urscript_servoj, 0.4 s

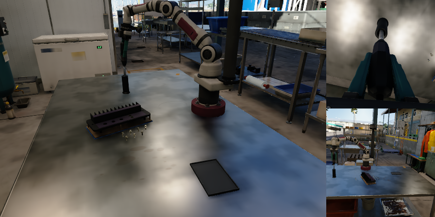R joints 54 45 53 -16 90 -95, 358 -413 240, 22 0 -98, -21 98 -4, 33. Camera 518 965 480, -25 -88 -40, -96 29 -2
servoj([0.9348, 0.7779, 0.9186, -0.2815, 1.5717, -1.6521])
rq_move(151)

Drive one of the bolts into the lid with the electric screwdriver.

servoj([0.8683, 0.6216, 1.0439, -0.2995, 1.5900, -1.6067])
rq_move(255)
